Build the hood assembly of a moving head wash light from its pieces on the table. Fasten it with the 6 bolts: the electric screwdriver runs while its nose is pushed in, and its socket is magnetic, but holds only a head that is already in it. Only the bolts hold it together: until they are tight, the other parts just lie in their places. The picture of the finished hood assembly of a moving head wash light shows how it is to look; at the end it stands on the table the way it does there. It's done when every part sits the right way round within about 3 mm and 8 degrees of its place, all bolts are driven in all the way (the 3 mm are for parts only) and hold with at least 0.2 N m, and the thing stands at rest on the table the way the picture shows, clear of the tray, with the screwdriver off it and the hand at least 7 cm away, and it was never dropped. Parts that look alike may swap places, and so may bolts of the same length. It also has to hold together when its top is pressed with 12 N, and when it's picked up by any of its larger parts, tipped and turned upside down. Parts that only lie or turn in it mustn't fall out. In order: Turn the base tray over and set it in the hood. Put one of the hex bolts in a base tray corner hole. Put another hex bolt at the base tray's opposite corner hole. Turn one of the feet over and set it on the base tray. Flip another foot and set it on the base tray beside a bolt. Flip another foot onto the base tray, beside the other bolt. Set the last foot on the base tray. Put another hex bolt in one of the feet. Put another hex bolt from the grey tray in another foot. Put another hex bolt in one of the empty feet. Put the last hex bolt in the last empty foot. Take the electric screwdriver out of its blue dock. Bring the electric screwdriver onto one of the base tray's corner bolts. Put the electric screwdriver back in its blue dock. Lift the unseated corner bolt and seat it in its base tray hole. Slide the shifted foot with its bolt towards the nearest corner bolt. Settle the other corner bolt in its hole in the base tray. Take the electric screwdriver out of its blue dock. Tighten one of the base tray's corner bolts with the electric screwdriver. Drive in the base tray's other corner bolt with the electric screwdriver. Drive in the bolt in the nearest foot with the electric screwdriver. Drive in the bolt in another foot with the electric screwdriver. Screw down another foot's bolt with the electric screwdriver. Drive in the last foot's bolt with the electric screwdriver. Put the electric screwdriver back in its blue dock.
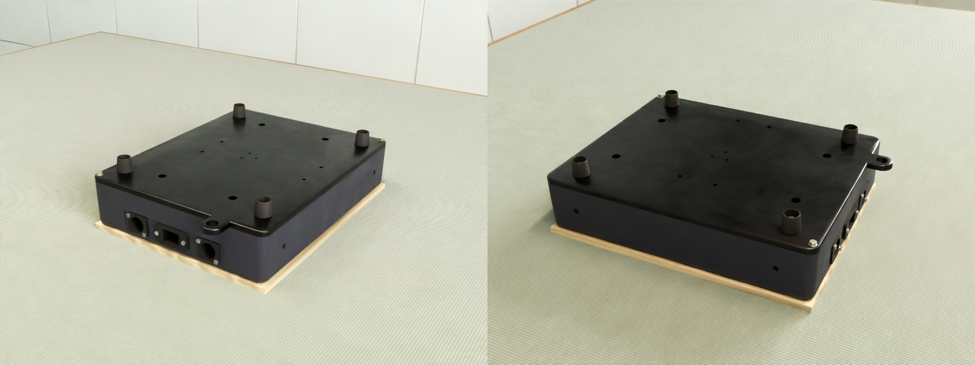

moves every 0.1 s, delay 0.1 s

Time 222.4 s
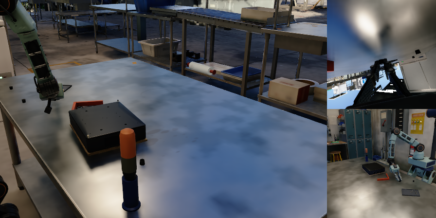C522 R372625592477553582404502472015e375510506

R500496502470499492500
R500497503471500492500
R500497503472500491500
R499498503472500491500e453484546
R499499504471500491500e457493546
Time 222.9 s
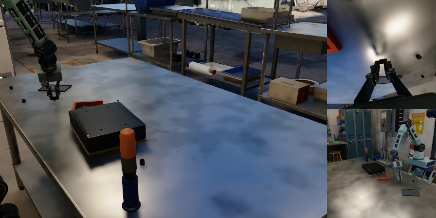C522 R371623593488590543405501470015e348488529

R500501504471500491500e461503548
R500503504471500491500
R501505503471501491500
R500505503472500491500
R500505502477500493500
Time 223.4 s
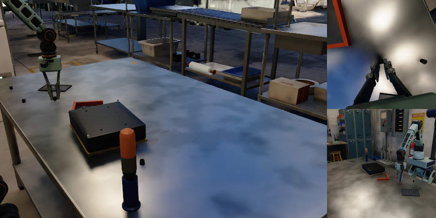C522 R371623596503600491405500470015e327490555

R500505500487500495500
R500505500494500498500
R500504499
R500504499
hold
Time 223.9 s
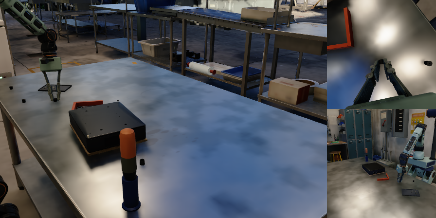C522 R371626596509596474405501470015e320499567

hold
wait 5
R500500500500500500515
hold
hold
hold
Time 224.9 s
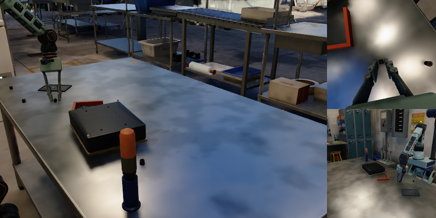C522 R371626596509596474405501470025e321499567

hold
hold
hold
R501497500504500501500
R501492499510500503500
R501490496518500505500
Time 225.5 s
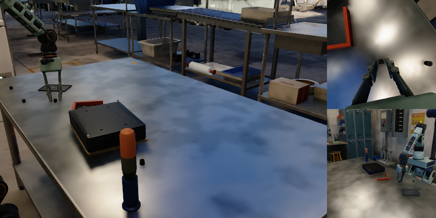C522 R371626596509596475405501470030e321498566

R501490495524500507500
R502492493527500508500
R502494492527500508500
R503496490527500508500e536491449
R503498490526500508500e534499457
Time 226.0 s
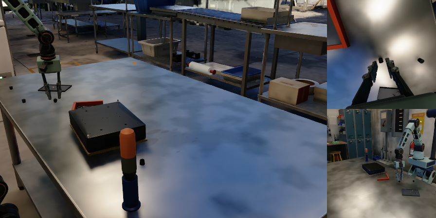C522 R372621593496598518405502470030e335485542

R504500491527500509500e539508459
R504502492528500509500
R503503494528500508500
R502503495528500508500e549534459
R503504495528500508500
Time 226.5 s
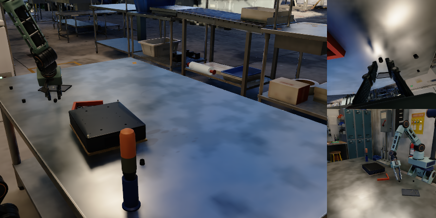C522 R373622588482576562404501471030e356491519

R503505494529500508500
R502504495524500507500
R501503496517501505500
R500502498510500503500
R500501499504500501500
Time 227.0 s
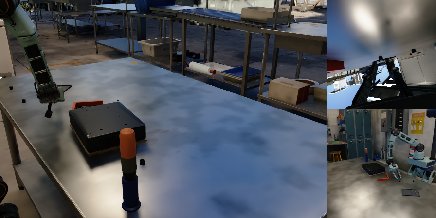C522 R374624585474538589404501472030e377514501

hold
hold
hold
hold
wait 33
R500502502
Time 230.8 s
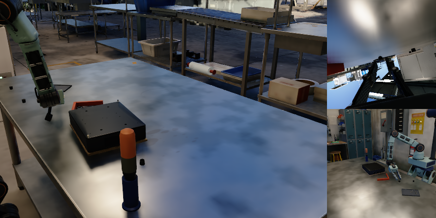C522 R374624585474535590404501472030e378517500

R499503504
R499505506
R498505506
R498505505
R499504504
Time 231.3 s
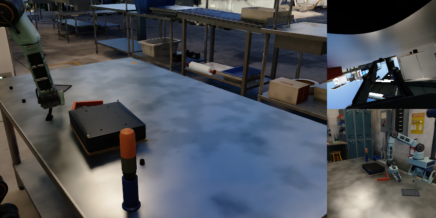C522 R374626587474535590404501472030e379519501

R500503502
R500502501
hold
R500501500
R500501500500500500478
hold
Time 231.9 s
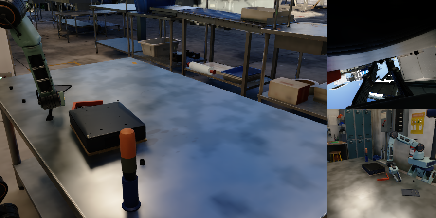C522 R373627589474535590404501472030e380520502

hold
R501500500500500500500
hold
hold
hold
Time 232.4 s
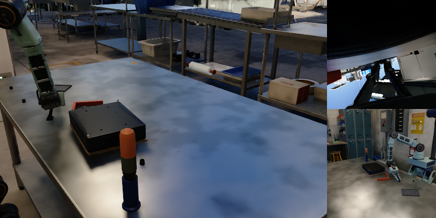C522 R373627589474535590404501472014e380520502

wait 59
R500497500
R500493499
R502489497498500499500
R504485494495500499500
R508482487490499497500
R512480480485498496500
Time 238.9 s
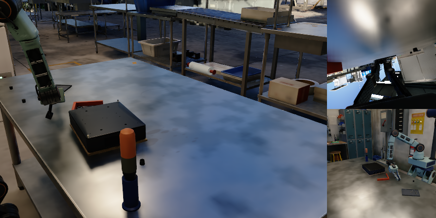C522 R374623587474538589404501472014e377514502

R515481474480498495500
R519483470477498493500
R522483467474498492500
R524484465472498491500
R525484465472498491500
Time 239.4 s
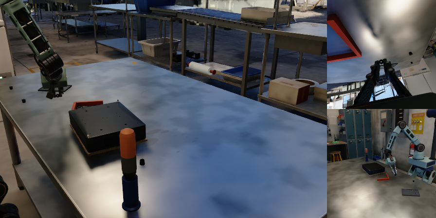C522 R383613573479571567405501469014e356489510

R525485465472499491500
R525488464472499491500
R525488464472498491500
R526488463472498491500
R526489463471498490500
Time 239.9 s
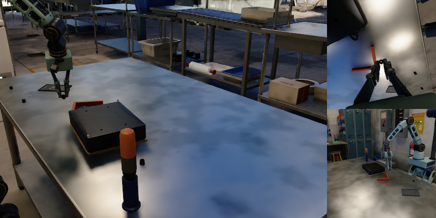C522 R397605553492597523406501465014e340480520

R526491464472498490500
R525492465472499490500
R522496469475499491500
R518500475480498492500
R514504481485499494500
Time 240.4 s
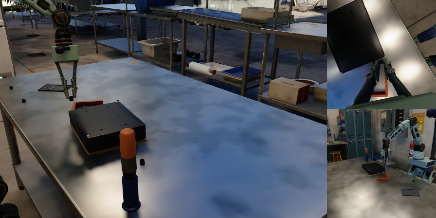C522 R410600535510596475407500463014e336482533

R509506488490499496500
R504507494494499498500
R500505497
R499503499
hold
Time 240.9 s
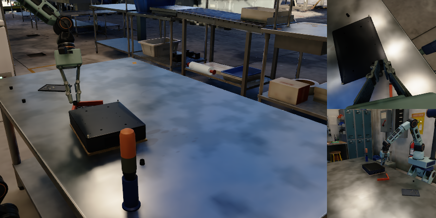C522 R414602529517590460408500462014e337485540

hold
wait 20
R500501500
R500503500
R499507501
R498510501
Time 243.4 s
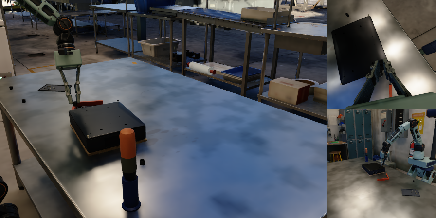C522 R414603529517590460408500461014e337486541

R497511500
R498510499
R499508499501500500500
R499506500
R500503500
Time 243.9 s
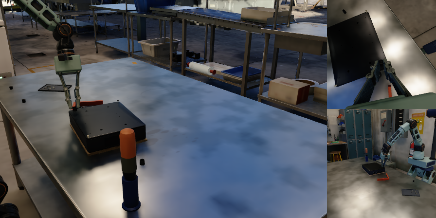C522 R413609529516590460408500461014e338488542

R500502501
hold
hold
hold
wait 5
R500500500500501500514
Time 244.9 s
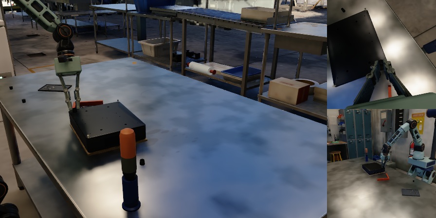C522 R413610529516590461408500461014e339488543

R500500500500501500513
hold
hold
hold
R500499500
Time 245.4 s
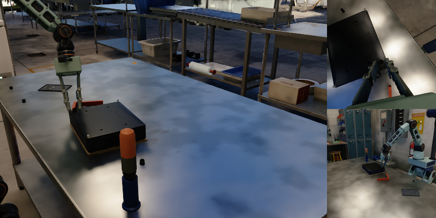C522 R413610529516590460407500462027e339488543

R500498500
R500494500
R499489500
R499486500
R500486500
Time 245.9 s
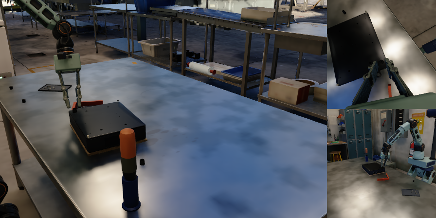C522 R413606529516590461407500462027e338487542

R501487500
R500490499
R500494500
hold
hold
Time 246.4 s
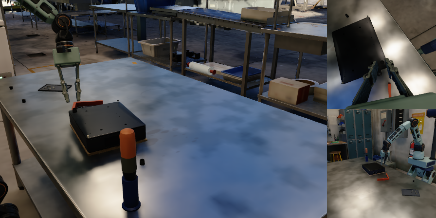C522 R413601529516590461407500462027e335484539

hold
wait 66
R500500500500499500503
R496501503502499501500
R492501507505499502500
R485501514510497504500
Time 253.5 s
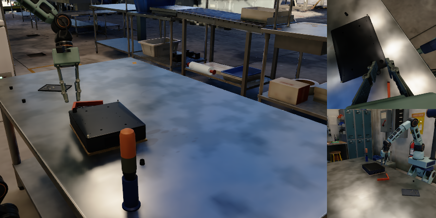C522 R412601530516591462408500461030e335484539

R478502520515495506500
R470505524520494509500
R465507528523494511500
R462507531524494512500
R461508531524493513500
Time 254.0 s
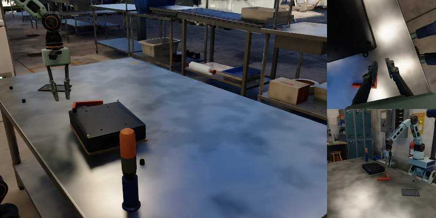C522 R399603541505599491411500454030e332478527

R462509531524493514500
R462509532524493515500
R461510532524493515500
R462510532523493515500
R462511532523493516500
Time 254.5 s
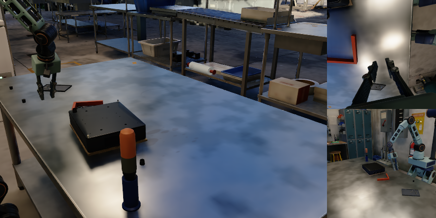C522 R375609559476590536419501442030e338478518

R463512532522493517500
R463513531521493517500
R462514530521494517500
R464515528520494517500
R468516526517494516500
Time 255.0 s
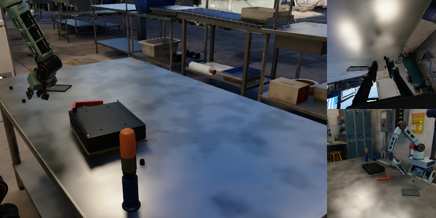C522 R357615574448562559426501433030e360493515

R474516522513496513500
R480515516509498509500
R487512510506498505500
R492508506
R496504503
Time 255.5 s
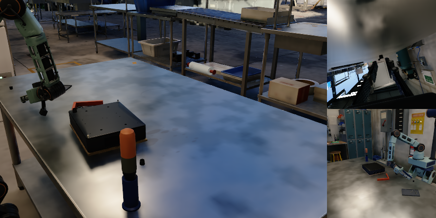C522 R344623584433536565431501428030e376515517

hold
hold
hold
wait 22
R499500501
R498501502
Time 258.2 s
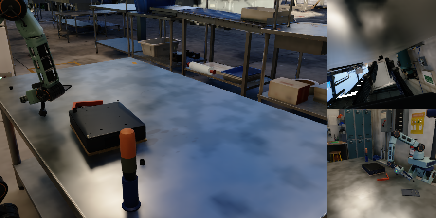C522 R343624585433535565431502428030e377516517

R497502503
R496502503
R495501504500500501500
R496501504
R496502504
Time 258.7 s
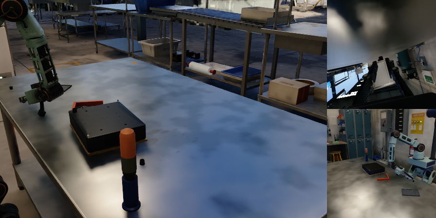C522 R341624587432535565431501427030e377517518

R496501504
R496501504
R497501503
R496502503
R496502504
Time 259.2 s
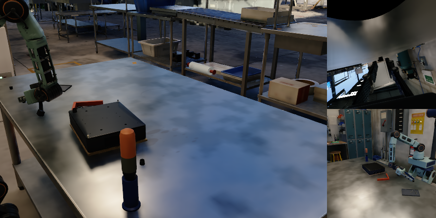C522 R339625589432535565431501427030e377518520

R497502503
R498501502
R499502501
R499503500
R500503500
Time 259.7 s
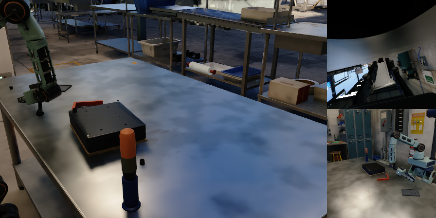C522 R338626590432535565431501427030e378519520

R500502500
R500502500
R500502500
R501502500
R500500500
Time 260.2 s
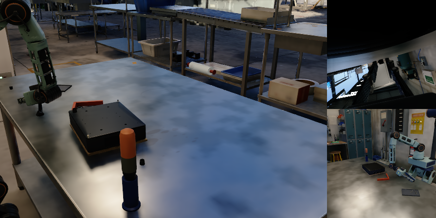C522 R338627590432535565431501427030e378520521

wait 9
R499500501500500500479
hold
hold
hold
hold
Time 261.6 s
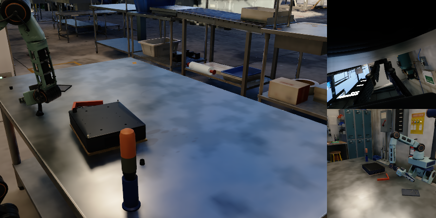C522 R338627590432535565431501427016e378520521

hold
hold
R500497500496500496500
R500493501491500491500
R498491501486500485500
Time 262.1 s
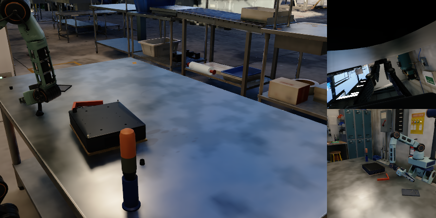C522 R338627591433538564431501428015e377517521

R498492501481500480500
R497494501479499478500
R497496502479499478500
R498497502478500478500
R498498502478500478500
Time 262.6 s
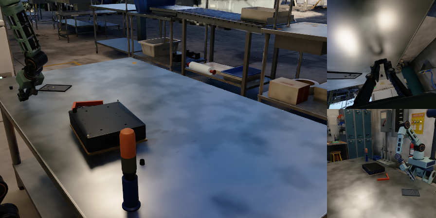C522 R337623591451573547432501427015e350490531

R498499502479500478500e443481522
R497500503480500479500e451489521
R498501503480500480500e452496526
R498503503480500480500e454503531
R498504502481500480500
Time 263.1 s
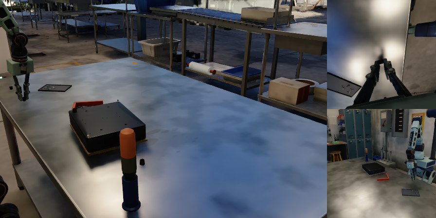C522 R335623592487598514432501426015e321480543

R498505502481500480500e456515535
R499505501485500484500
R501505500491500490500
R501505499
R501505499499499499500
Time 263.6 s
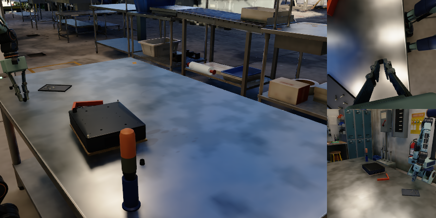C522 R334624594519597484432501426015e302487558

hold
hold
hold
hold
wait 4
R500500500500500500515
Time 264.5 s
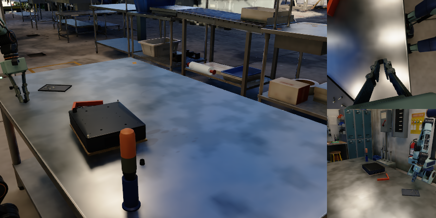C522 R335626594521596482433501426015e301487559

hold
hold
hold
hold
R500497501503500503500
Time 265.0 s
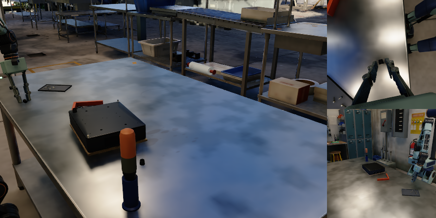C522 R335626594521596482433501426030e301487559

R500493501507500508500
R502490498512500514500
R504490495517500518500e539482464
R507492494519500520500e540487464
R507494493520500521500e543494467
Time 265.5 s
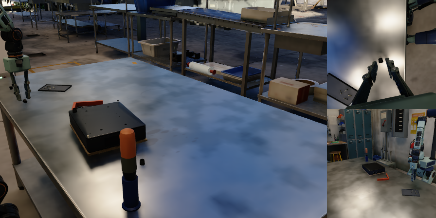C522 R335622593502600498433501426030e313481548

R508497493520500521500e545501473
R508499494519500520500
R507501495519500520500
R507502495520501521500
R505503495521501521500
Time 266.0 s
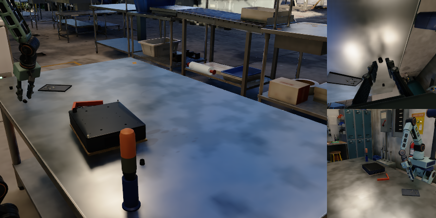C522 R339621589462585536432501426030e338483534

R504504496521500521500
R505505496521500521500
R505505496520500520500
R504504496517500517500
R502503497512500513500
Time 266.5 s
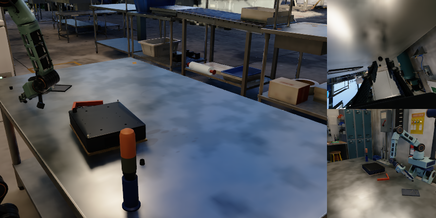C522 R342623586436547561432502427030e369506522

R501503498507500508500
hold
R500500500
hold
hold
